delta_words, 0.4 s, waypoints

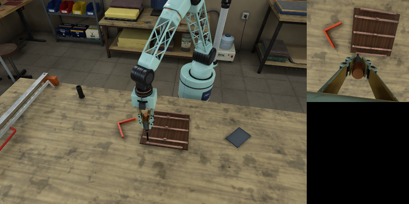R -43 923 754, 3 100 -6, 98 -4 -19, 30. Base. Camera 1120, 0 70 71, 100 0 0

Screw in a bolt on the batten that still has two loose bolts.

R down 1 away 2 tipaway 0 close 29
